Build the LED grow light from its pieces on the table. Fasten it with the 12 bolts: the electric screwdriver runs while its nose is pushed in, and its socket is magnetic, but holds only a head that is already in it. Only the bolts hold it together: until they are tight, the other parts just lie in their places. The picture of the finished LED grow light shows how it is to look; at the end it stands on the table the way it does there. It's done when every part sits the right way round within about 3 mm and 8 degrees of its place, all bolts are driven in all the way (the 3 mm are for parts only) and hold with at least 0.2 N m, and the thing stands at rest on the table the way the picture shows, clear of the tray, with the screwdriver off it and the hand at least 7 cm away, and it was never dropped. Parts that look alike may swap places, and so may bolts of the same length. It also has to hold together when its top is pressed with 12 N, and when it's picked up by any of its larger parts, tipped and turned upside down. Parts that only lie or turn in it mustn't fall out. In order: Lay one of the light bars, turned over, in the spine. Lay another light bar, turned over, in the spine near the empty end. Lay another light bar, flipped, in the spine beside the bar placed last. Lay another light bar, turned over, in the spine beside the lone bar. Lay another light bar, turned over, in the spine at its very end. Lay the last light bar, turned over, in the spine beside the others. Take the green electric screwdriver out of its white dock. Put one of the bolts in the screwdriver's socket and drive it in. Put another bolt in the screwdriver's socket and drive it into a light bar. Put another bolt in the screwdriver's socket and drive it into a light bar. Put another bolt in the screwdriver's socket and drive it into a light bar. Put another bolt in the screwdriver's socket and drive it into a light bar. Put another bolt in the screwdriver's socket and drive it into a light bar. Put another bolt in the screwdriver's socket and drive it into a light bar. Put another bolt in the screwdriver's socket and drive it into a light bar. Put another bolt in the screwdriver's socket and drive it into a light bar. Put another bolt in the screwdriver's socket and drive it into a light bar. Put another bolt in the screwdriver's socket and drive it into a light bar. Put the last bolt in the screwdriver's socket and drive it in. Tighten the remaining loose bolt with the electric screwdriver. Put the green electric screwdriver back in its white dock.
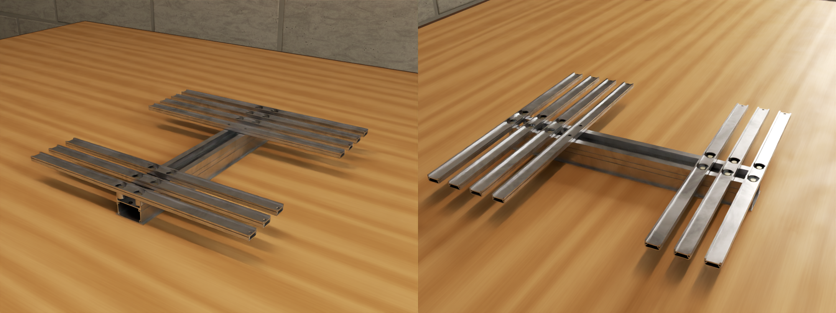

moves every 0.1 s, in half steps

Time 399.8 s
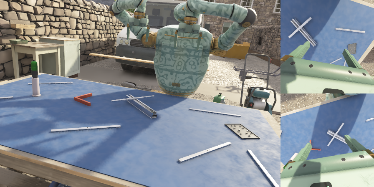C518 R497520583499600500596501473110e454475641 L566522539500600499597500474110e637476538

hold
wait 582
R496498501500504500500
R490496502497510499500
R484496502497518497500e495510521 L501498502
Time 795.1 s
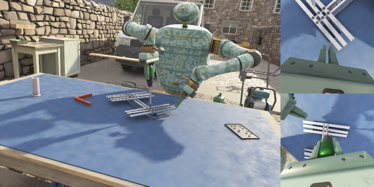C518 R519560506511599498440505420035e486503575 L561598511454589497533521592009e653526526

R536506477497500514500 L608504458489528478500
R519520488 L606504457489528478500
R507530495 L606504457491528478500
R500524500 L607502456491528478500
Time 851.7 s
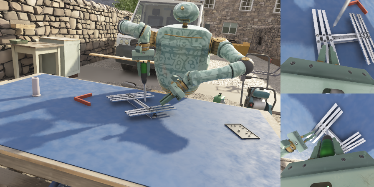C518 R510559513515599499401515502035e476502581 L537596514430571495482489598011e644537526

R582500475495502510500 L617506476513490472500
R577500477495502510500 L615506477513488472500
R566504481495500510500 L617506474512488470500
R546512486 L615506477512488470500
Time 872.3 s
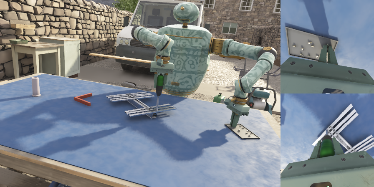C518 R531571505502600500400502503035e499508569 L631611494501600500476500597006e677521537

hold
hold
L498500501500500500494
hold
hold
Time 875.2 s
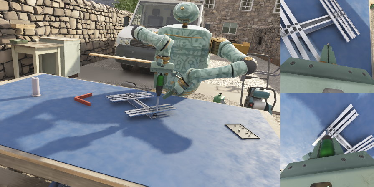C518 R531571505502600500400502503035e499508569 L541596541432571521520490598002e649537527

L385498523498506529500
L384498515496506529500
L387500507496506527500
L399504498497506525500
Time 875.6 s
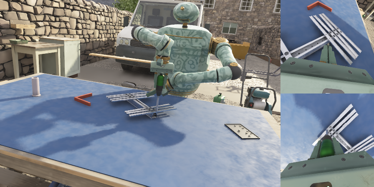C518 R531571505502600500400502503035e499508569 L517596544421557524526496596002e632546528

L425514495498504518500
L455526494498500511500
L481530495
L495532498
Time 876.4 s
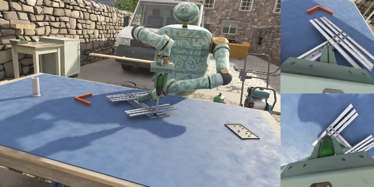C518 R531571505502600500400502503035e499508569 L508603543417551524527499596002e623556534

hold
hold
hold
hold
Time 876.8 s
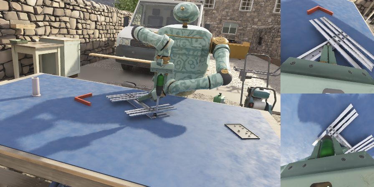C518 R531571505502600500400502503035e499508569 L508603543417551524527500596002e623557534

hold
hold
hold
hold
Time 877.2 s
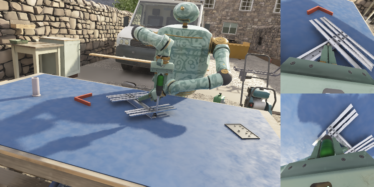C518 R531571505502600500400502503035e499508569 L508603543417551524527500596002e623557534

hold
hold
hold
hold
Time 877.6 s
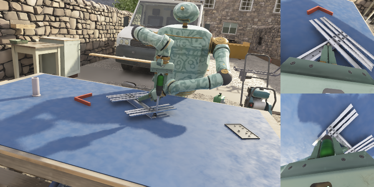C518 R531571505502600500400502503035e499508569 L508603543417551524527500596002e623557534

hold
hold
hold
hold
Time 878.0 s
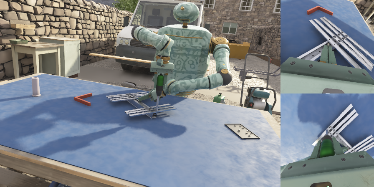C518 R531571505502600500400502503035e499508569 L508603543417551524527500596002e623557534

hold
hold
hold
hold
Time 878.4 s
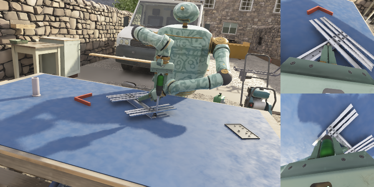C518 R531571505502600500400502503035e499508569 L508603543417551524527500596002e623557534

hold
R500502500
R500498500
R501494502
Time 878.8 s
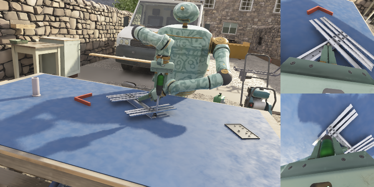C518 R531570505501600500400501503035e499508569 L508603543417551524527499596002e623557534

R501492502
R500490500
R500486500
R500482500
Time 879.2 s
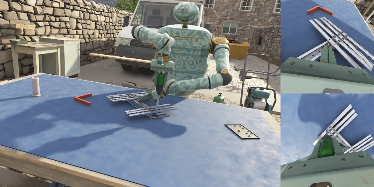C518 R531569505501600500400501503035e499507569 L508603543417551524527499596002e623557534

R499482503
R496484500500494500500 L500502500
R492488497500488500500 L501498502
R486492492500482500500 L501492502
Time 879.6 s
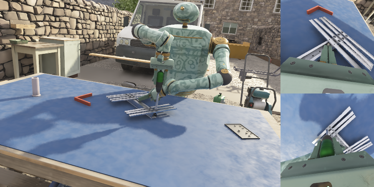C518 R530566504502600500400502497035e499506569 L508603543417551524527499596002e623556534

R481496490500474500500 L500484500
R480498488500472500500 L494486496
R483500489498476501500 L486492492
R490504495498484501500 L478496487
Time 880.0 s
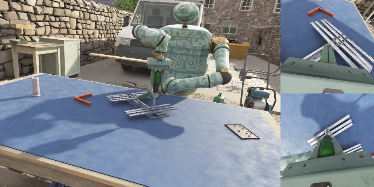C518 R526567502501600500402501478035e500506569 L506601542417551524527499596002e621555533

R496506500500492500500 L473498485
R498506501 L479500489
R500504500 L487498494
hold
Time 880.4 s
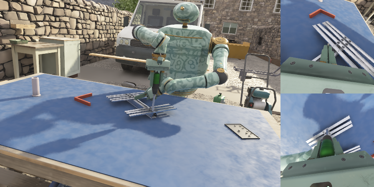C518 R525568501502600500403502476035e500507569 L502600540417551524527499596002e617556534

hold
hold
L500500500
hold
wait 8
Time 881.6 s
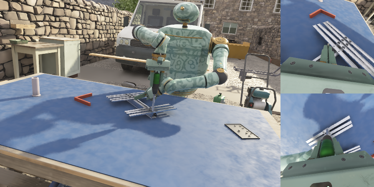C518 R525568501502600500403502477035e500507569 L502601539417551524527499596002e617556535

hold
hold
hold
hold
L501498502
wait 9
R501498502
R501500502 L501500502
R501504502500498500500 L501504502
L501510502
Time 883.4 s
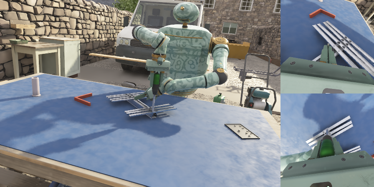C518 R525569501502600500403502476035e500508569 L502601539417551524527499596002e617556535

R500500500 L501512502
R500498500 L501510502
R499498503 L500506500
R501498502 L500504500
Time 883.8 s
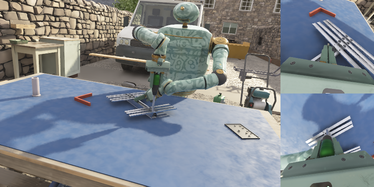C518 R525569501502600500403502476035e500508569 L502603540417551524527499596002e616558536

R501500502
R501502502
R500504500
R500506500
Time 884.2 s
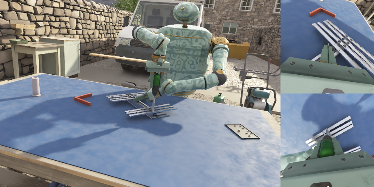C518 R525570501502600500403502476035e500508569 L502603540417551524527499596002e616558536

R500510500
R500510500
hold
hold
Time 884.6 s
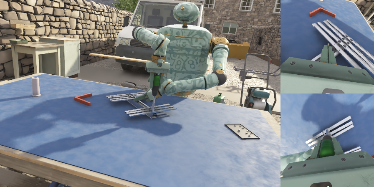C518 R525571501502600500403502476035e500509568 L502603540417551524527499596002e616558536

R501508502
hold
hold
hold
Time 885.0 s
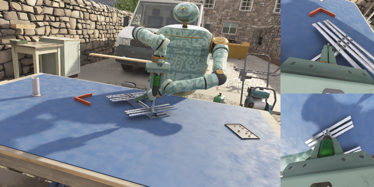C518 R525571502501600500403501476035e500509569 L502603540417550524527499596002e616558536

hold
hold
hold
hold
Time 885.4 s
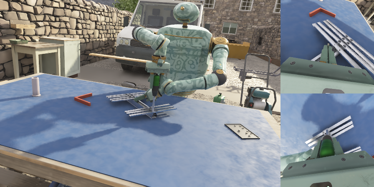C518 R525571502501600500403501476035e500509569 L502603540417550524527499596002e616558536

hold
hold
R500508500
hold
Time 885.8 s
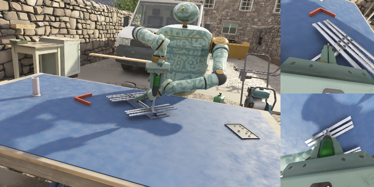C518 R525571501501600500403501475035e500509569 L502603540417551524527499596002e616558536

hold
hold
R501506502
hold
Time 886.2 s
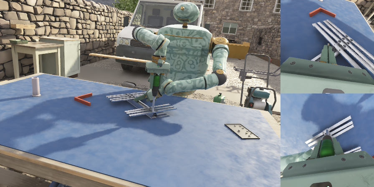C518 R525571502501600500403501476035e500509569 L502603540417551524527499596002e616558536

hold
hold
hold
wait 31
R500504500
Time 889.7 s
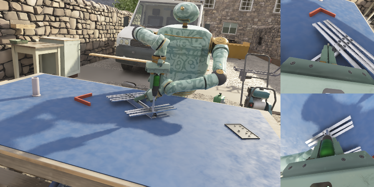C518 R525571502501600500403501476035e500509569 L502603540417551524527499596002e616558536

R500500500
R500496500
R501494502
R501490502
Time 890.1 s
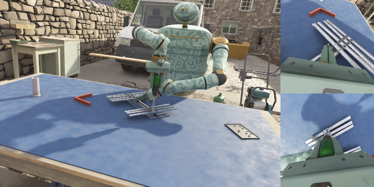C518 R525570501501600500403501476035e500509569 L502603540417550524527499596002e616558536

R501484502
R501464502
R498448501
R494434507498504501500
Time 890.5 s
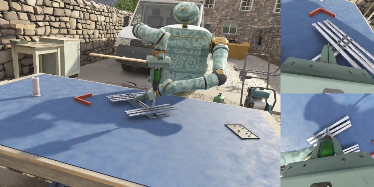C518 R525562502502600500403502476035e500505569 L502603540417551524527499596002e616558536

R489422515498506501500
R475424529498510501500
R462432540496514500500
R457454549496518500500
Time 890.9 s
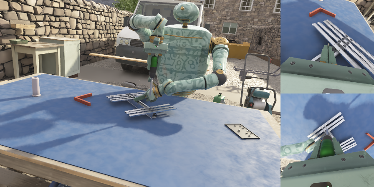C518 R519547508501600497401500484035e492495575 L502603540417550524527499596002e616558536

R456474551496518500500
R454492552496518500500 L500500500
R452504553496518500500 L500498500
R453508555494520500500 L500490500
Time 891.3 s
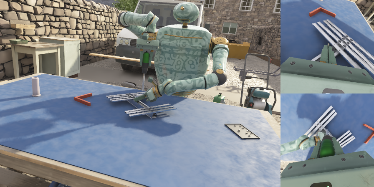C518 R509547519500600492400500498035e476491585 L502603540417551524527499596002e616557536

R457508555494520500500 L500482500
R457508555496520500500 L499480498501500504500
R454510554496518500500 L495484493503500507500
R457510551495516498500 L485480482504500516500
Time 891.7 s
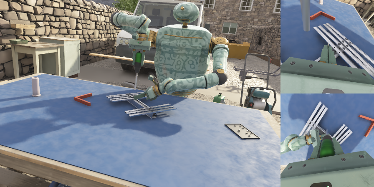C518 R500549531499599488401501512035e463492597 L501599538416548525527499596002e617557535

R465508543496514500500 L477474474507500523500
R476512531497510499500 L476472471508500527500
R487516516500506500500 L478474472508500527500
R494516507 L485482478505500519500
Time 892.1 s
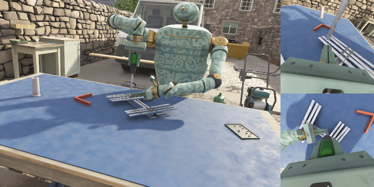C518 R495552536499599486402501519035e457495604 L496594532409530528528498596002e613564541

R499510503 L493488488502500512500
hold
L500496500
hold
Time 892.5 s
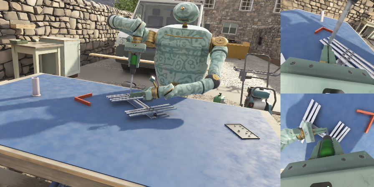C518 R495553536499599486402501519035e457495604 L496593531408527528528499596002e611566543

hold
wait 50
R501498502
R503502501
R504504500
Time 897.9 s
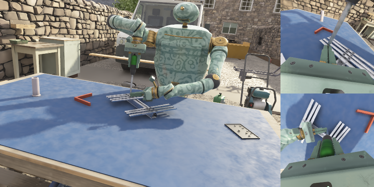C518 R495554536499599486402501519035e457496604 L496593531408527527528499596002e611566543

R504502500
R503500501
hold
R500498500
R499498498
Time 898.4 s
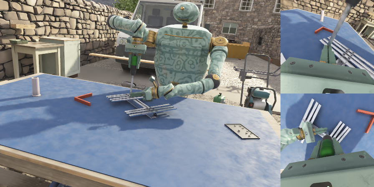C518 R495555536499599486402501518035e457496603 L496593531408527527528499596002e611566543

R499498496 L501498502
R498498494504500500500
R498496490508500499500
R497496486510500498500
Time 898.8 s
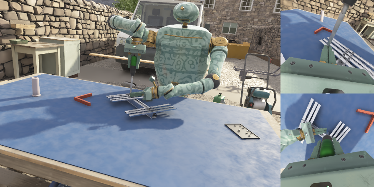C518 R495555534499599490402501519035e458496601 L495593531408527527528499596002e611566543

R499496485510500498500
R498498488510500498500
R498498488507500497500
R498498494504500499500
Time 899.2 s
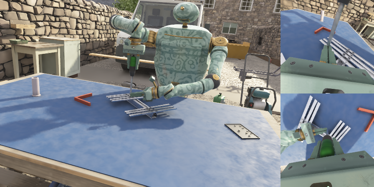C518 R494555532501600498402502519035e462496596 L496593531408527527528499596002e611566543

hold
hold
R500496500
hold
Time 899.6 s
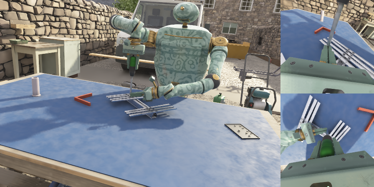C518 R494555531502600499402502519035e462496596 L496593531408527527528499596002e611566543

hold
hold
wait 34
L501498502500500500514
L501500502500500500508
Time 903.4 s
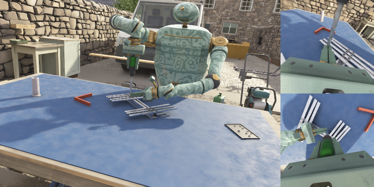C518 R494555531502600499402502519035e462496596 L496593531408527527528499596002e611566543

hold
hold
R501498502502500499500
L504496500
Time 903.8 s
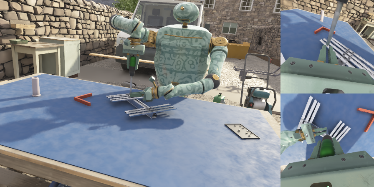C518 R494555531502600499402502519035e462496596 L496593531408527527528499596009e611566543

L508496499
R501494502 L519494495
R501490502 L531490492
R503486501 L546492486495500498500
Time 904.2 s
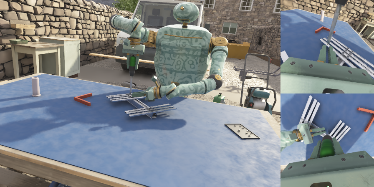C518 R494554531502600499402502519035e462495596 L499592530408527527528499596009e616566541

R504480500 L558496484486504492500
R513484495 L576502481478506487500
R525494488499500498500 L595506478471510481500
R544504476 L608508473466512479500
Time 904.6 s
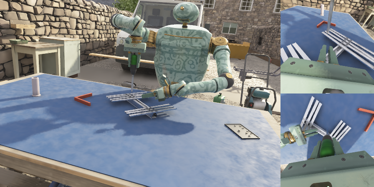C518 R496552530502600499402503519035e464494594 L515592526412539525532510594009e630560535

R564510465497500499500 L613508471465514477500
R574514458495500498500 L611508472467516476500
R578516457 L613508471467518476500
R576516458497500497500 L613508469467520476500
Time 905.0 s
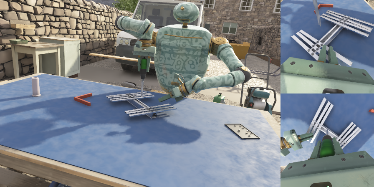C518 R509555522504600497402504518035e474497584 L536594520421557522543526587009e648549531

R576514458495500498500 L613510469469522476500
R565518464 L613510469470524473500
R547522473497500499500 L613510469472524472500
R527528485 L613508469473524474500e549450505
